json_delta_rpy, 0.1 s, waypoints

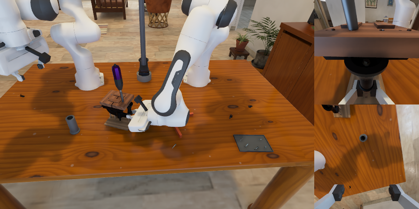R 471 -421 327, -1 0 -100, 94 -35 -1, 80. L 441 -73 65, -35 -91 -19, -93 36 0, 12. Camera 1118 3 669, -78 6 -63, 7 100 1

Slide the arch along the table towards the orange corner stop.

{"right": {"position": {"x": 0.1, "y": 0.0, "z": 0.1}}, "left": {"position": {"x": 8.6, "y": 15.8, "z": 1.0}, "rotation": {"roll": 0.0, "pitch": 0.1, "yaw": 1.9}, "grip": 0.02}}
